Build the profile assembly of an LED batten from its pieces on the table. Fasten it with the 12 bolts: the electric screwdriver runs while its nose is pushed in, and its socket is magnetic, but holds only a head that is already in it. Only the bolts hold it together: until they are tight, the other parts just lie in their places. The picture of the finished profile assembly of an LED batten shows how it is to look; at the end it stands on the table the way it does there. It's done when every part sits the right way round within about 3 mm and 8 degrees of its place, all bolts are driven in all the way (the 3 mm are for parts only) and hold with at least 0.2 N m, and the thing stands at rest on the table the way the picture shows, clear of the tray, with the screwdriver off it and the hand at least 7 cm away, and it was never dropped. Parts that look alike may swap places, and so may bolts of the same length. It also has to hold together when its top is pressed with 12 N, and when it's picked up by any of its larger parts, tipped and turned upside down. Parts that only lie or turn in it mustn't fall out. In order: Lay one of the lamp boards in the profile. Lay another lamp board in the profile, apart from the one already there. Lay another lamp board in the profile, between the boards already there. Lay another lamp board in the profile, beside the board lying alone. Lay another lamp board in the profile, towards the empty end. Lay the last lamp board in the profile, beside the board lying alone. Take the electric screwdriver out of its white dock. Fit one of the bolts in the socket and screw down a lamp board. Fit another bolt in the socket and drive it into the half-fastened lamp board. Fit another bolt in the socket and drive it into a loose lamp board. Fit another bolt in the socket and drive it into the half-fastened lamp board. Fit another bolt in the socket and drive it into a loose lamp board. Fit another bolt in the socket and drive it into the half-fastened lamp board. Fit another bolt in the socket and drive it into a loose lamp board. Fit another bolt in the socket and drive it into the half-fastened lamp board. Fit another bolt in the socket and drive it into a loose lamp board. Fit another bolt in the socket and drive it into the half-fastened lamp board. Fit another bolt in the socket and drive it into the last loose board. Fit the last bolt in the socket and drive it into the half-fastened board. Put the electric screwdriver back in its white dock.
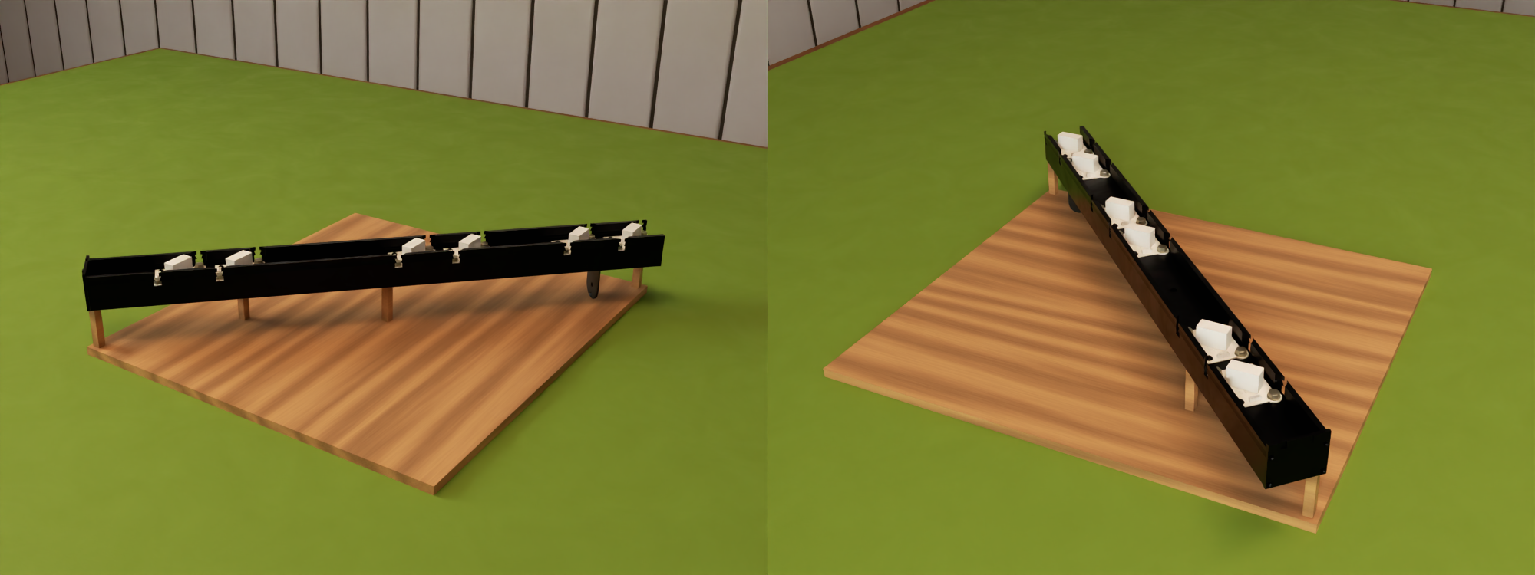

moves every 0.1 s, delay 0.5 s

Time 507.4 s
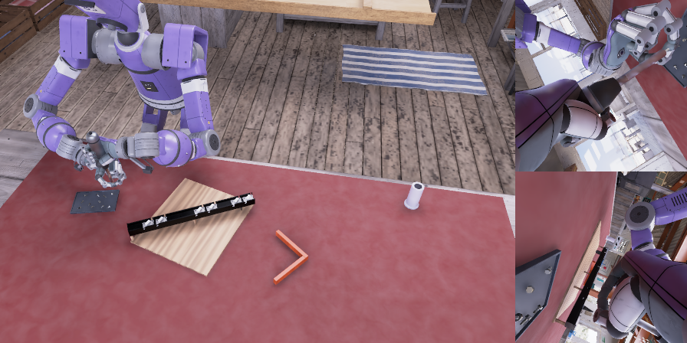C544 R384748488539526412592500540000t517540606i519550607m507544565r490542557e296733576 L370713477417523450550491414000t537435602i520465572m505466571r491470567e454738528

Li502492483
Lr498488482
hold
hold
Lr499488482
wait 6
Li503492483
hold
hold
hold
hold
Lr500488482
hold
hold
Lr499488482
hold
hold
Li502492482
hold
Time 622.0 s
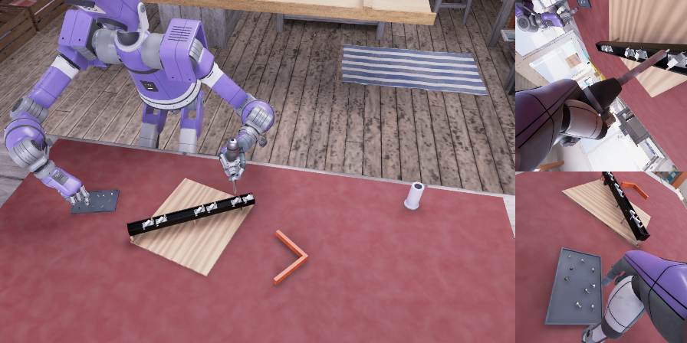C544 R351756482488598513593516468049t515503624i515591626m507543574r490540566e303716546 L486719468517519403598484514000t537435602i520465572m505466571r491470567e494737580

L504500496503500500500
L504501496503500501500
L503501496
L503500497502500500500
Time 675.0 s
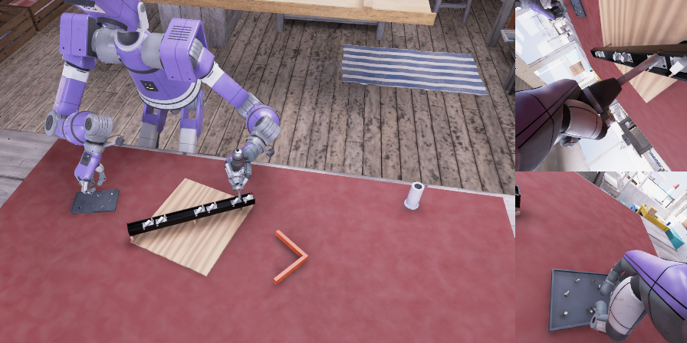C544 R364758495502600501452502412003t517534606i518561607m506543574r490540566e320739558 L488726465509521403599484506000t536434601i520465572m505465570r491470566e496736578

hold
hold
hold
hold
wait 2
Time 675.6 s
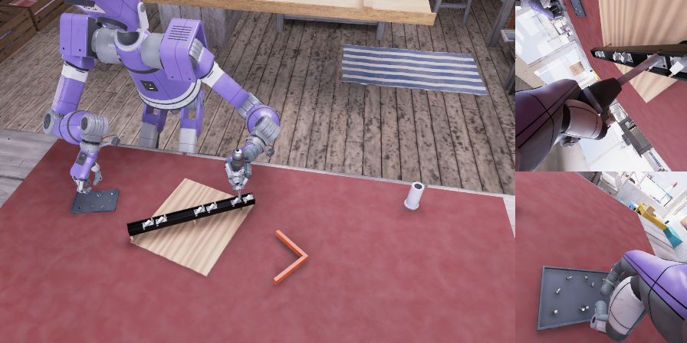C544 R361758496502600501451502413003t517534606i518561607m506543574r490540566e317739560 L488726465509521403599484506000t537435602i520465572m505465570r491470566e496736578

hold
hold
hold
hold
hold
Lt497492496
Lr498488484
hold
Lt497492495
hold
hold
Li503493483r499488484
hold
hold
hold
hold
Lr500488484
hold
hold
hold
hold
Lm501492485
hold
Lt497492494
hold
Li502492483
Lr499488483
hold
Lt497493496
hold
hold
hold
Lm500492486
hold
hold
hold
hold
hold
hold
Lr498488484
hold
hold
hold
hold
hold
Lr499488484
hold
hold
Li502492483
hold
Lr500488483
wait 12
R501502499500501500500i500499500 Lt497492496r499488484
R501504499501502500500
R502505499
R502505499501501499500
R502506499501502499500e500500499
R501506499501502499500
R501505499501502500500
R502506500501502500500
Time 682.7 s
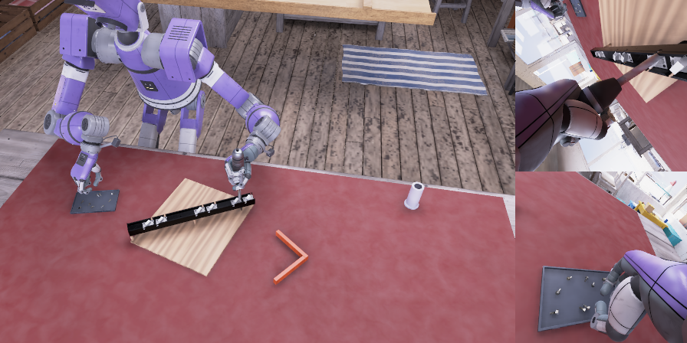C544 R361759496502600502450502413003t517534606i518560607m506543574r490540566e318740560 L488726465509520403599484506000t537435602i520465572m505466570r491470566e496736578

R502506499
R501506499501501499500
R501505499501502499500
R502505500
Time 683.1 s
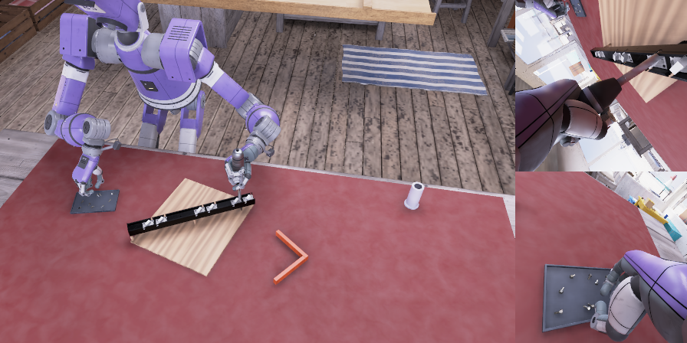C544 R362762496503600503448504415003t517534606i518560607m506543574r490540566e318740560 L488726465509521403599484506000t537435602i520465572m505466570r491470566e496736578

R502506500501501500500
R501506500
R500506500
R500505499
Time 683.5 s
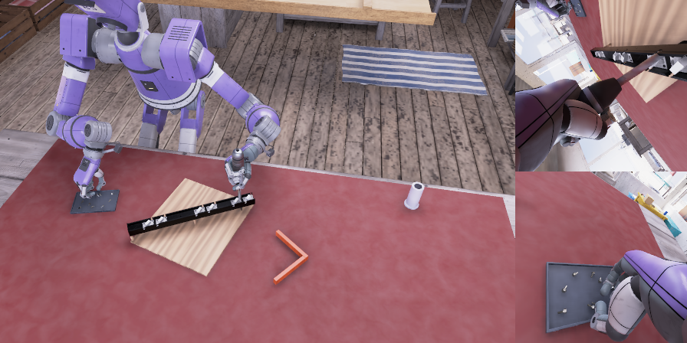C544 R362764495504600504446506416003t517534606i518560607m506543574r490540566e320741560 L488726465509520403599484506000t537435602i520465572m505466570r491470566e496736578

R501503499
R501503499
hold
R500503500
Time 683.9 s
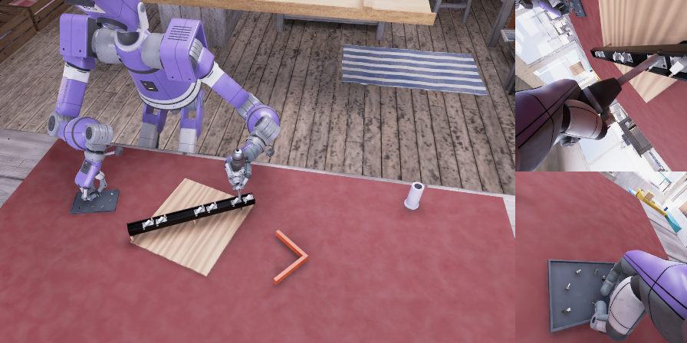C544 R363767496504600505445507417003t517534606i518560607m506543574r490540566e321741560 L488726465509520403599484506000t537435602i520465572m505466570r491470566e496736578

R500503500 Lt498492495r498488483
R500500500
hold
Ri499500501
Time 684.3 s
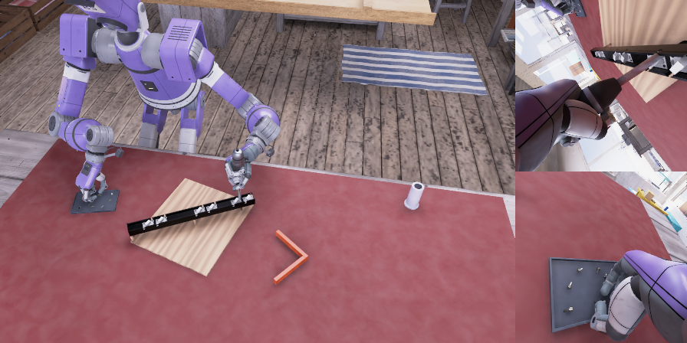C544 R363768495504600505445507417003t517534606i518560607m506543574r490540566e321742561 L488726465509520403599484506000t537435602i520465572m505466570r491470566e496736578

hold
hold
Lr499488483
hold
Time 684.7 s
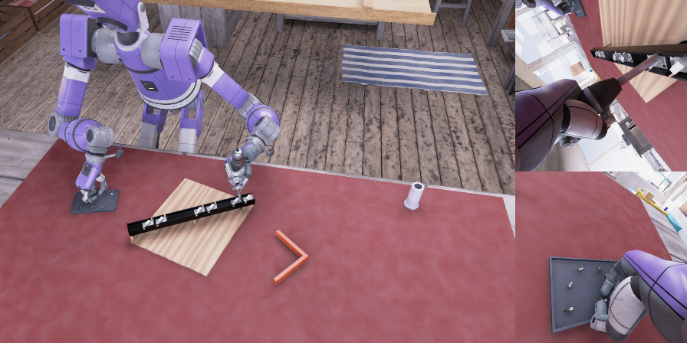C544 R363769495504600505445507417003t517534606i518560607m506543574r490540566e321742561 L488726465509520403599484506000t537435602i520465572m505466570r491470566e496736578

Rt500501500i500499500 Lt497492495
Rt500504500i501495500
Lr500488484
Rt500503500i501495500
Rt500498500i500499500
Rt500501498i500497498m500500499r500500498
Rt500503498i500496498m500500497r500500497
Rr500500497
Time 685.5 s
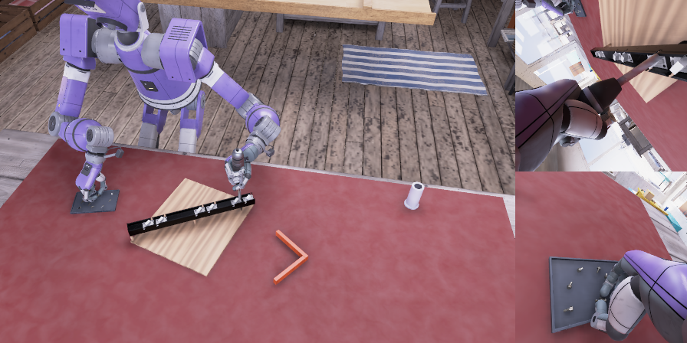C544 R363769495504600505445507417000t518536606i519557608m506543574r490540566e321742561 L488726465509520403599484506000t537435602i520465572m505466570r491470566e496736578

Rm500500497r500500497
Rt500502499i500498499m500500497r500500497
Rm500500497r500500497
Ri500498499m500500497r500500497
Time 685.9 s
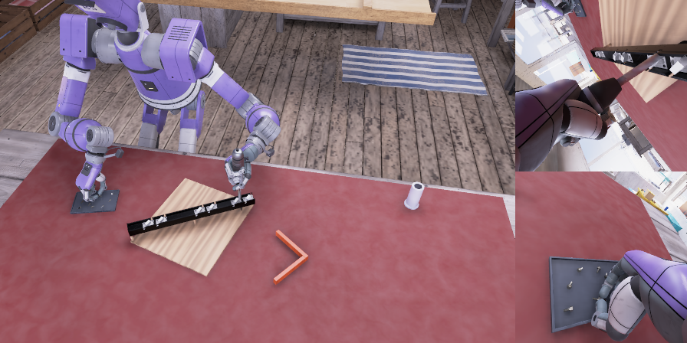C544 R363769495504600505445507417000t517537606i519555607m506543574r490540565e321742561 L488726465509520403599484506000t537435602i520465572m505466570r491470566e496736578

Rm500500497r500501498
R500498499m500500497r500501498 Lr499488483
R500496499t501502500m500501498
R500494500i501497499m500501498r500501499
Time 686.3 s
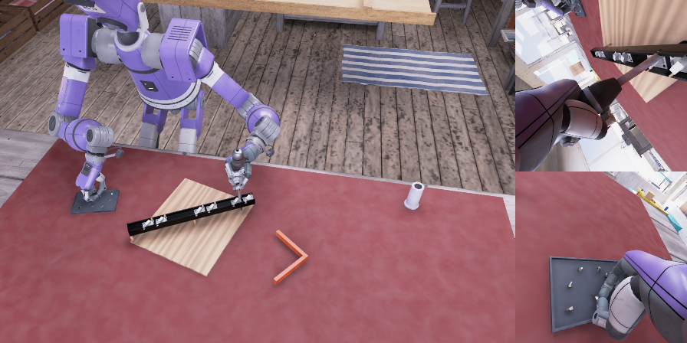C544 R363769495504600505445507417000t517539605i519553607m506543569r490540561e321742561 L488726465509520403599484506000t537435602i520465572m505466570r491470566e496736578

R500492500
R499488501
R497485502t500503499
R495484502
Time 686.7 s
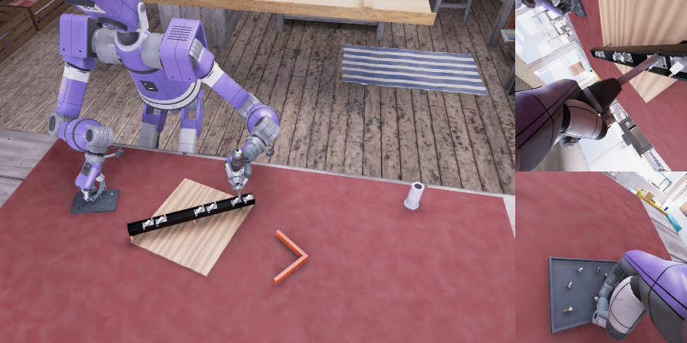C544 R363768495504600505445507417000t517539605i519552607m507544566r490541558e321742561 L488726465509520403599484506000t537435602i520465572m505466570r491470566e496736578

R496484502
R498489501i500497498 Lt496492495
hold
hold
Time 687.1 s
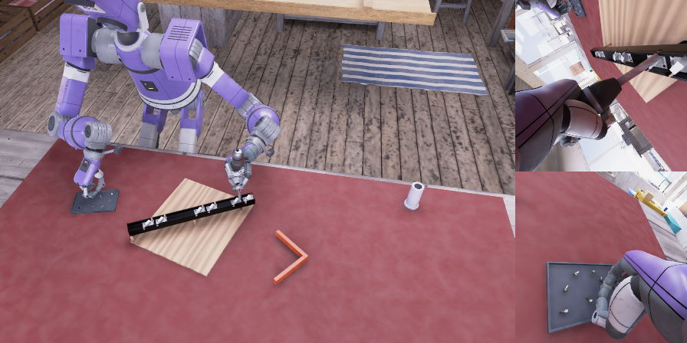C544 R363764496504600505445507417000t518539605i520552607m507544564r490542558e321741560 L488726465509520403599484506000t537435602i520465572m505466570r491470566e496736578

hold
hold
hold
Lt497492495
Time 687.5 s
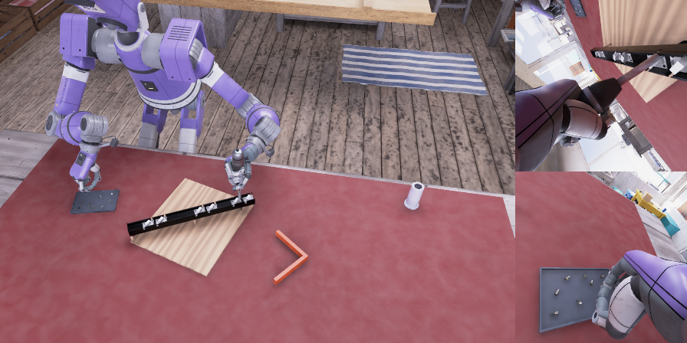C544 R361758496504600505445507417000t518539606i520552607m507544564r490542558e320740558 L488726465509520403599484506000t536435602i520465572m505466570r491470566e496736578

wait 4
Lt498492495
R501499499500498500500 L500501500
R502498499500494501500 L499498501
R502496499501488502500 L501497499500500502500
R503493499501480503500 L507500495504500507500
R504490499501475504500e483488496 L511503491507500510500
R504490499500472504500 L512504491508500511500
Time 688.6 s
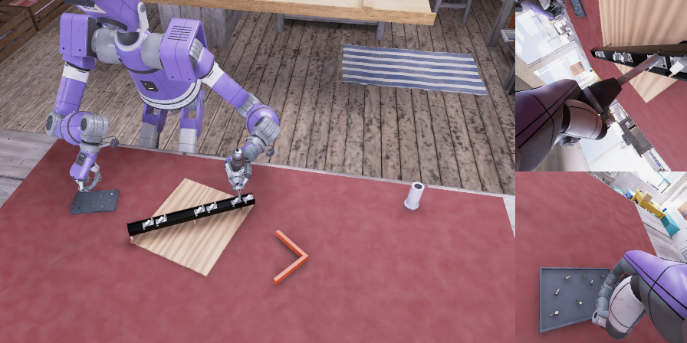C544 R361758496504600505445507417000t518539606i519552607m507544564r490542558e320740558 L488726465509520403599484506000t536435602i520465572m505466570r491470566e496736578

R503490499500471504500 L513505491509500512500
R503490500500472504500 L512505491508500512500r498488484
R503489500499471504500 L512505491508500511500
R503490500499471504500 L511507492509500511500
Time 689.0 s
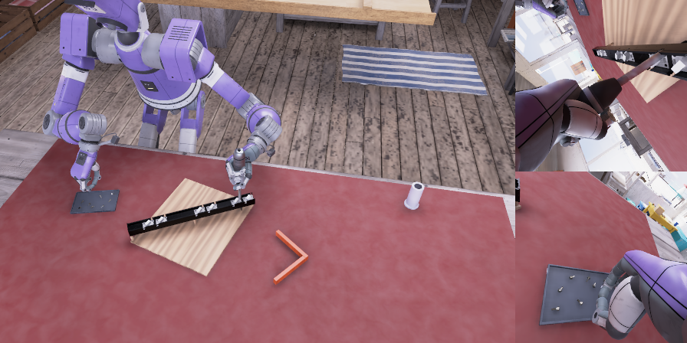C544 R362756496500600507461506408000t518539606i519552607m507544564r490542558e317738558 L490726464508523403599488505000t537435602i520465572m505466570r491470566e496735577

R503491500498471504500 L510505493508500509500
R504492500498472503500 L505500496504500504500
R504493500497471503500e485486500 L501492500500500499500r499488484
R505495499497472503500 L498484503497500495500
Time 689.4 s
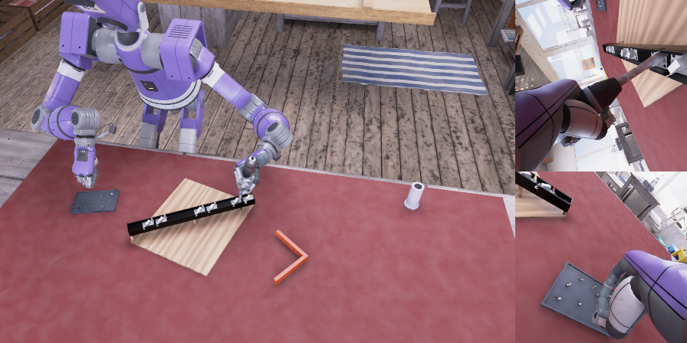C544 R363752496490599505503505400000t518539606i519552607m507544564r490542558e310732556 L495729460502536407600506505000t537435602i520465572m505465570r491470566e499732571

R506497499497472502500 L498476503496500493500
R507498498496471502500 L499473501497502495500
R507500498496471502500 L493471500498504497500
R508501497496472501500 L479469501498506497500
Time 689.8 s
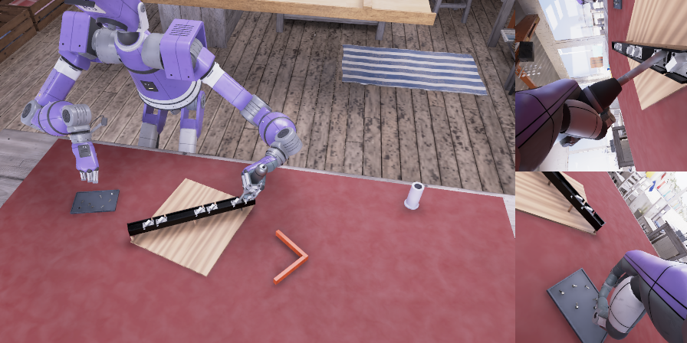C544 R365748495483599496545504411000t518539606i519552607m507544564r490542558e303727556 L498732457497545411598518506000t537435602i520465572m505465570r491470566e500729565

R508501497495472501500 L466474502498508496500
R508502498494472501500 L456486503498508496500r500488484e501498499
R508503498492472500500 L450495504498507497500
R509503497488473500500 L447497504497507497500
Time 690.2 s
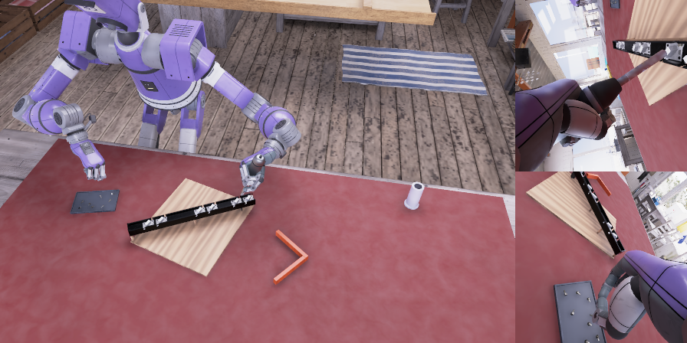C544 R367746494484597483579503439000t518539606i519552607m507544564r490542558e298722556 L498722458499540408599510504000t537435602i520465572m505465570r491470566e502727566

R509503497485476499500 L448497503497507498500
R509503498482478498500 L449499504498508498500
R508504499479482496500 L449499505497508498500
R509504499476485494500 L450499505497507498500
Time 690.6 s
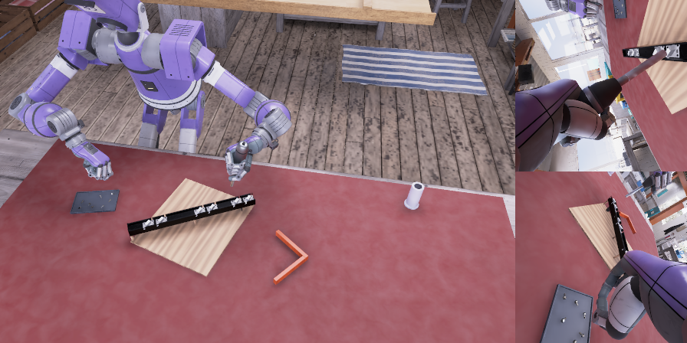C544 R371746492492595470597502478000t518539606i519552607m507544564r490542558e297719555 L484712458492536407600504493000t537435602i520465572m505465570r491470566e504725564

R508504499474488493500 L450498505497507498500
R507504499473491491500 L448497505497508497500
R507504498474493490500 L448497505497508497500t497492496r499488483
R508505499474495490500 L449498505497508498500
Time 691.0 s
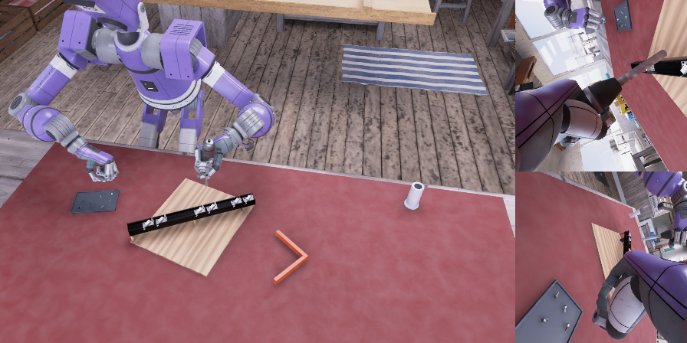C544 R376747490508586449599500516000t518539606i519552607m507544564r490542558e296720557 L460711460483533407598500482000t537435602i520465572m505465570r491470566e502727562

R505505499478497492500 L450497505497507498500
R503503499484498494500 L449497504497507498500
R502501499491499496500 L450497502497508499500
L450498502497508499500
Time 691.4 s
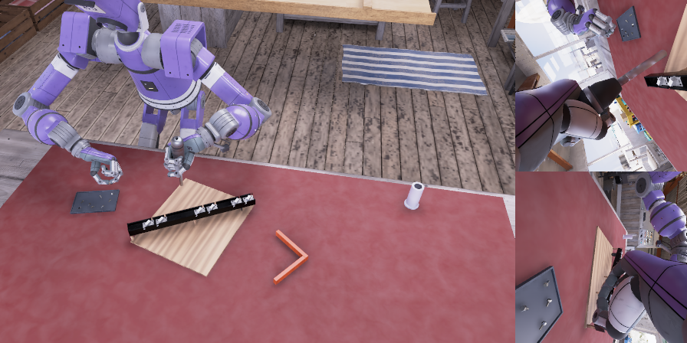C544 R380748489528560425594499534000t518539606i519552607m507544564r490542558e294726567 L437711462475528407596495472000t537435602i520465572m505465570r491470566e499727557

R500500500499500500500 L451500502497507499500
L454503502499507500500t497492494e468511481
L465510502502506504500r498488484
L480520500506504509500
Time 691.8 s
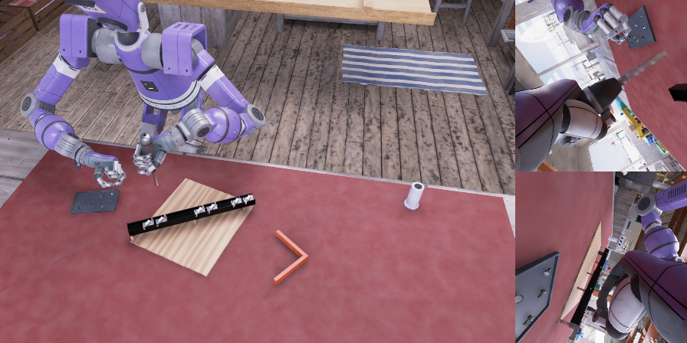C544 R383748488538529412592500539000t518539606i519552607m507544564r490542558e295732575 L414710464466524409592489462000t537435603i520465572m505465570r491470566e493728547

L494527497509502511500t497492495
Rt500503499 L502528495510500512500
L504525496510500511500
L504518497508500508500
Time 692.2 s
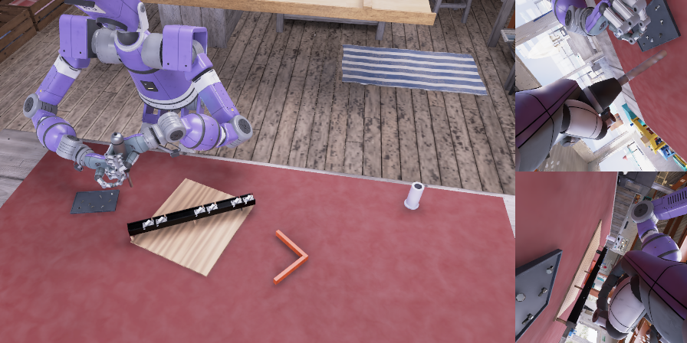C544 R383749487538526411592500539000t518539606i519552607m507544564r490542558e296733576 L393710465456520412587487453000t537435602i520465572m505465570r491470566e480732537

Ri501496498 L502511498505500505500
hold
L501501500t497493496r499488484
hold
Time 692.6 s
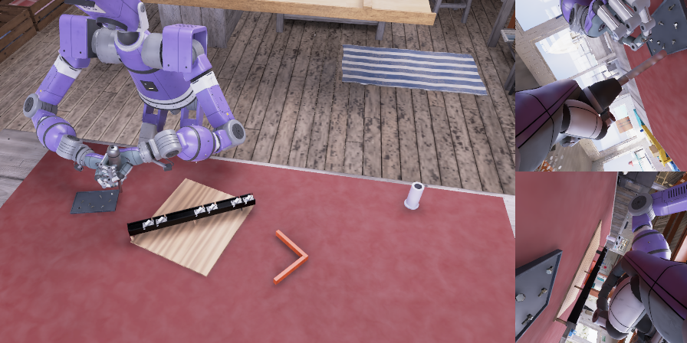C544 R384749487538526411592500539000t518540606i519552607m507544564r490542558e296733576 L388721464450522416586506450000t537434601i520465572m505465570r491470566e476739542

hold
hold
hold
hold
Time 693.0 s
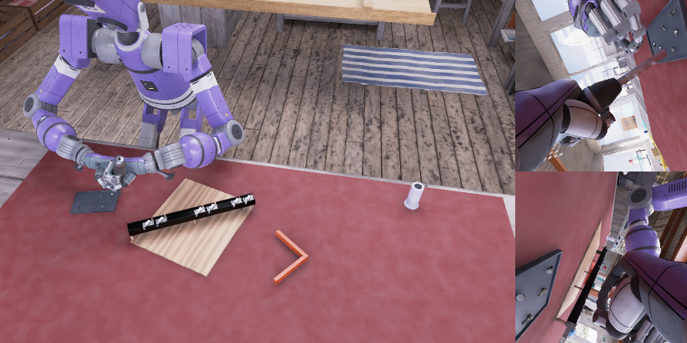C544 R384749487538526411592500539000t518540606i520552608m507544564r490542558e296733576 L389726463448524418585518451000t537434601i520465572m505465570r491470566e474741545

hold
Lm500492487
hold
hold
hold
Ri500497498 Lr500488484
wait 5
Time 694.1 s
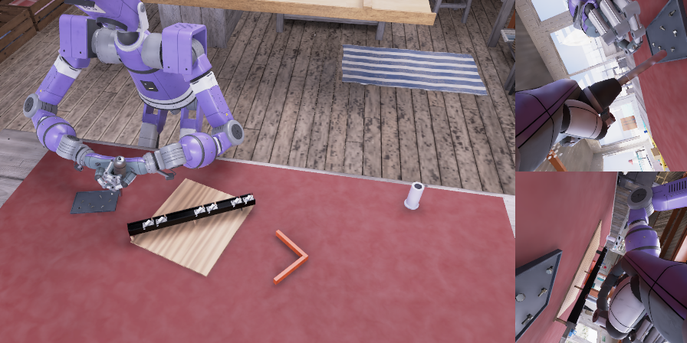C544 R384749487538526411592500539000t518540606i520552608m507544564r490542558e296733576 L389726463448524418585517451000t537435602i520465572m505465570r491470566e475741545

Lr499488483
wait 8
Lr498488484
hold
hold
hold
hold
L498497502500501499500m501492486
L496494503499501497500
L494489505497502494500
L491483508494503492500
L489480510492504490500m500492486r499488483
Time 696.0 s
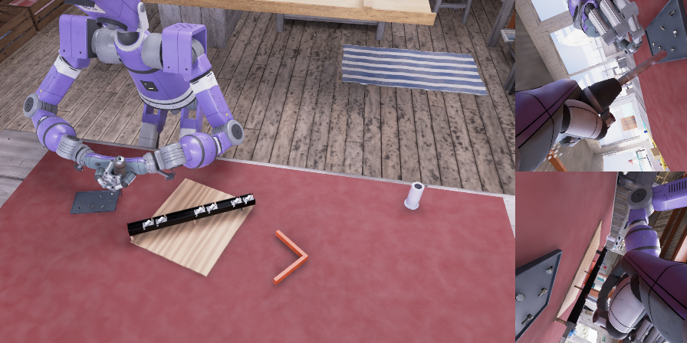C544 R384749487538526411592500539000t517540606i519552608m507544564r490542558e296733576 L389726463448524418585517451000t537435602i520465572m505465570r491470566e475741545

L488479510492504489500
L487480511493504490500
L486482512494505492500
L486489511499506496500
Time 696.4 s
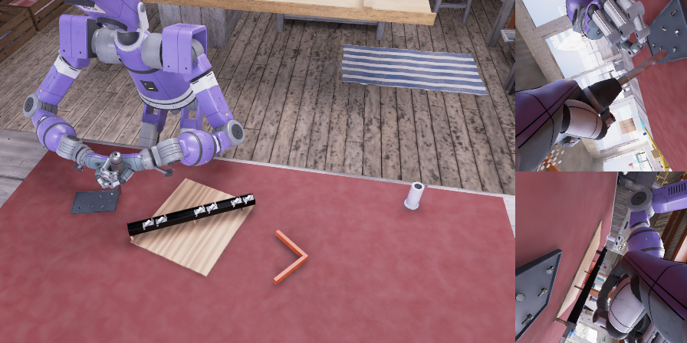C544 R384749487538526411592500539000t517540606i519552608m507544564r490542558e296733576 L387723465447523418585510448000t537435602i520465572m506465570r491470566e475740543

L485498510506507500500
L488504509508506502500
L492504507506504502500r500488484
L496502504
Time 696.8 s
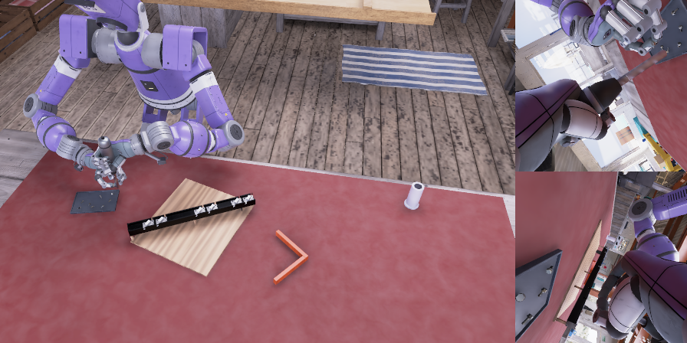C544 R384749487538526411592500539000t517540606i519552608m507544564r490542558e296733576 L381714470446520419582491443000t537435602i520465572m506465570r491470566e475735536

hold
L500500500501500500500
hold
L500499500
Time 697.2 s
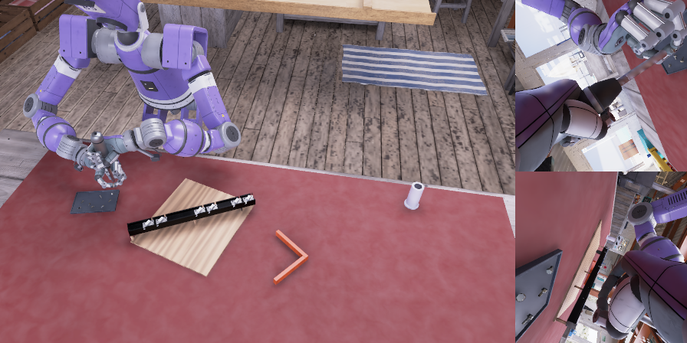C544 R383749487538526411592500539000t517540606i519552608m507544564r490542558e296733576 L375714474439525425576494436000t537435602i520465572m506465570r491470566e472734533

Lt498494496
Lr499488483
hold
hold
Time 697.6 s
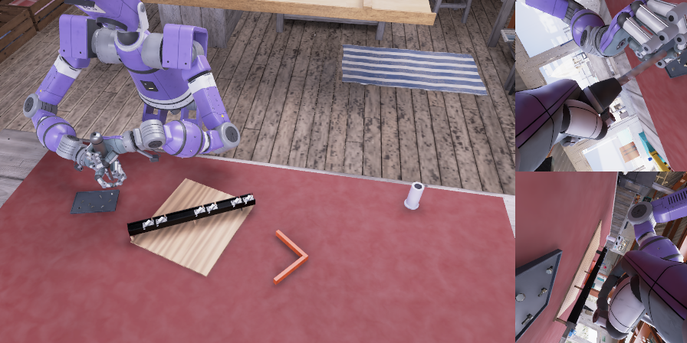C544 R384749487538526411592500539000t517540606i519552608m507544564r490542558e296733576 L374715475438525426576496435000t537435602i520465572m506465570r491469566e471735533

hold
hold
hold
hold
Lt497493497r498488484
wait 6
Lt497492495
Lr499488484
L501500499501499499500
L503501496501497498500
L504502493502496498500
L504503493502496498500
L503503495501497498500t497492495
R500499500 L500503498
L498503500501500499500
